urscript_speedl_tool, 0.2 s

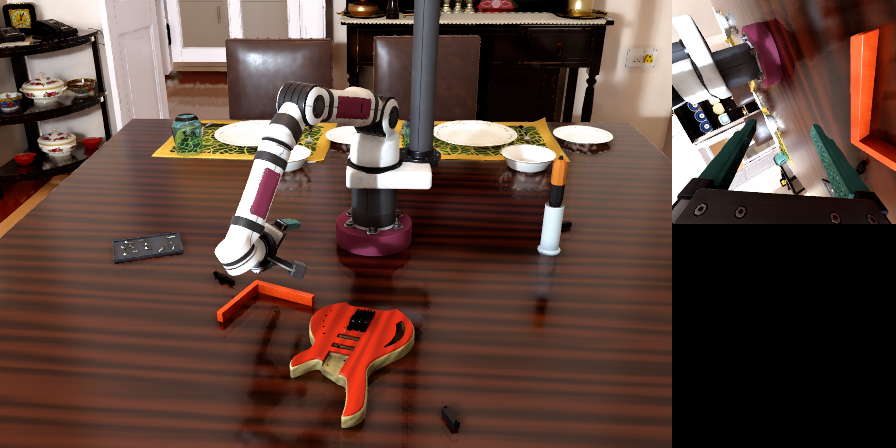R -106 610 1219, 23 37 90, -51 83 -22, 74. Camera 1467, 0 42 91, 100 1 0

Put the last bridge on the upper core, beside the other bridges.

speedl(in_tool([-0.038, 0.023, 0.004, -0.09, 0.41, 0.60]), a=5)
rq_move(20)
